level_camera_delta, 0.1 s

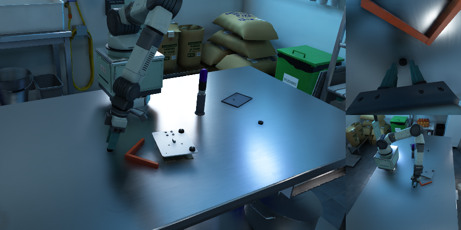R -189 716 1125, -25 97 -7, 26 0 -97, 34. Camera 749, 3 46 89, 100 -6 0

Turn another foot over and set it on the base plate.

R500506500
